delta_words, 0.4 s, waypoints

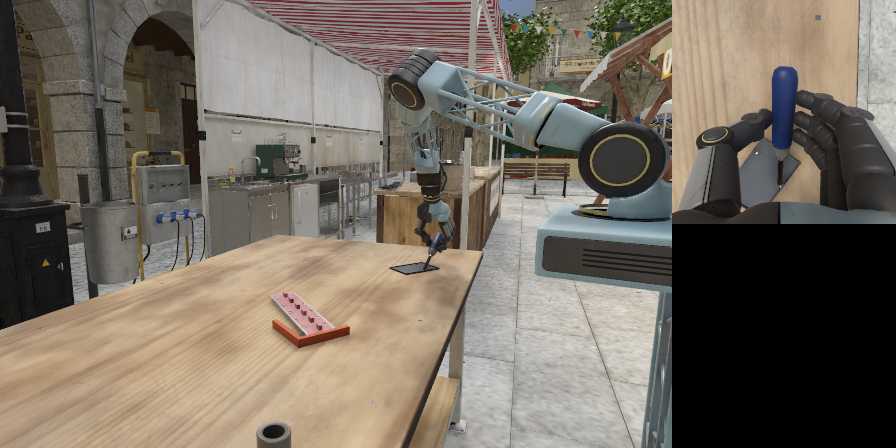R 371 339 1634, 18 92 34, 89 0 -46, 25, tips 0 -26 175, 30 22 178, 0 22 178, -30 22 178. Base. Camera 1177, 0 16 99, 100 0 0

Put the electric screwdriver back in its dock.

R left 10 near 8 cw 1 close 15t500525490i500486495m500487495r500485495 B500500500
